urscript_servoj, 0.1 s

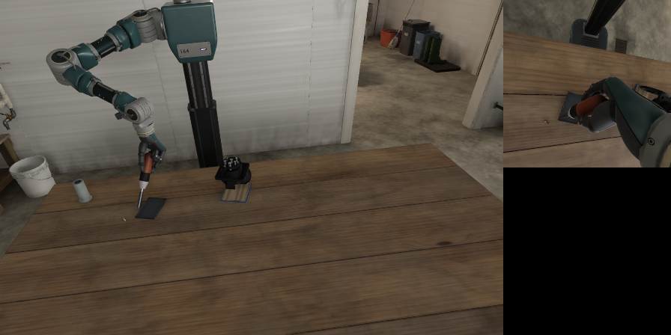R joints 72 51 -102 107 72 -69 -88, 455 -201 151, 49 -31 -81, -69 43 -58, 26, tips 15 26 124, 25 67 125, 6 67 125, -10 43 56, -22 42 51. Torso joints 829. Base. Camera 1442 108 761, -83 7 -56, 12 99 -6
servoj([1.2527, 0.8924, -1.7827, 1.8648, 1.2496, -1.2063, -1.5318])
rq_move(187)
set_thumb([0.015, 0.026, 0.124])
set_index([0.025, 0.067, 0.125])
set_middle([0.006, 0.067, 0.125])
set_ring([-0.010, 0.043, 0.056])
set_little([-0.022, 0.042, 0.051])
set_torso([0.829])
set_base([0.000, 0.000, 0.0000])

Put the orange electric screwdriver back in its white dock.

servoj([1.2799, 0.8845, -1.7225, 1.6978, 1.5222, -1.2613, -1.7759])
rq_move(227)
set_thumb([0.018, 0.055, 0.114])
set_index([0.022, 0.052, 0.120])
set_middle([0.005, 0.052, 0.118])
set_ring([-0.011, 0.043, 0.056])
set_little([-0.021, 0.042, 0.051])
set_base([0.000, 0.000, 0.0001])
